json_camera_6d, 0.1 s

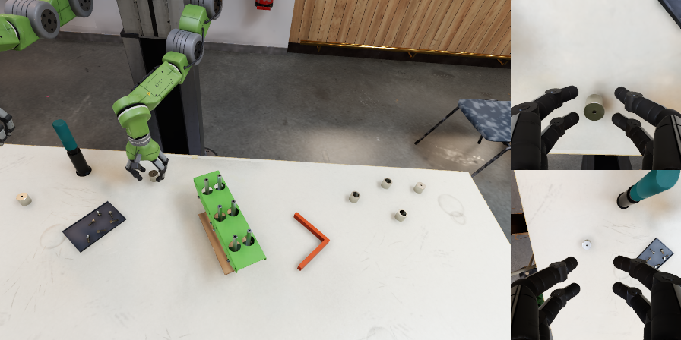R -660 -86 774, -6 66 75, 100 6 3, 42, tips 18 -29 147, 18 29 147, -18 29 147, -18 -29 147. L -340 11 1006, -6 66 75, -100 -6 -3, 42, tips 18 29 147, 18 -29 147, -18 -29 147, -18 29 147. Base. Camera 1591, 7 -66 -75
{"right": {"position": [-0.660, -0.086, 0.774], "rotation": [0.019, -0.752, 0.659, 0.998, 0.055, 0.034], "gripper": 0.042, "thumb": [0.018, -0.029, 0.147], "index": [0.018, 0.029, 0.147], "middle": [-0.018, 0.029, 0.147], "ring": [-0.018, -0.029, 0.147]}, "left": {"position": [-0.340, 0.011, 1.006], "rotation": [-0.020, 0.751, -0.659, -0.998, -0.057, -0.035], "gripper": 0.042, "thumb": [0.018, 0.029, 0.147], "index": [0.018, -0.029, 0.147], "middle": [-0.018, -0.029, 0.147], "ring": [-0.018, 0.029, 0.147]}, "base": [0.000, 0.000, 0.000]}

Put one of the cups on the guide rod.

{"right": {"position": [-0.660, -0.086, 0.774], "rotation": [0.019, -0.752, 0.659, 0.998, 0.055, 0.034], "gripper": 0.042, "thumb": [0.018, -0.029, 0.147], "index": [0.018, 0.029, 0.147], "middle": [-0.018, 0.029, 0.147], "ring": [-0.018, -0.029, 0.147]}, "left": {"position": [-0.341, 0.020, 1.016], "rotation": [-0.019, 0.752, -0.658, -0.998, -0.058, -0.037], "gripper": 0.042, "thumb": [0.018, 0.029, 0.146], "index": [0.018, -0.029, 0.147], "middle": [-0.018, -0.029, 0.147], "ring": [-0.018, 0.029, 0.147]}, "base": [0.000, 0.000, 0.000]}
